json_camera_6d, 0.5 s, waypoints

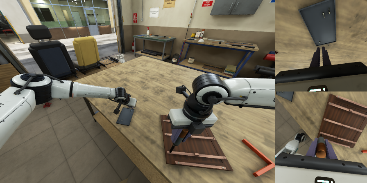R 170 196 384, 0 78 63, 100 -3 4, 30. L -50 114 708, 16 39 91, -94 -21 26, 10. Base. Camera 1334, 0 -78 -62
{"right": {"position": [0.170, 0.196, 0.384], "rotation": [-0.053, -0.624, 0.779, 0.999, -0.030, 0.044], "gripper": 0.030}, "left": {"position": [-0.050, 0.114, 0.708], "rotation": [-0.287, 0.899, -0.330, -0.944, -0.208, 0.255], "gripper": 0.010}, "base": [0.000, 0.000, 0.000]}

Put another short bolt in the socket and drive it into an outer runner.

{"right": {"position": [0.169, 0.197, 0.388], "rotation": [-0.053, -0.625, 0.779, 0.999, -0.031, 0.044], "gripper": 0.000}, "left": {"position": [-0.050, 0.114, 0.708], "rotation": [-0.287, 0.899, -0.330, -0.944, -0.208, 0.255], "gripper": 0.010}, "base": [0.000, 0.000, 0.000]}
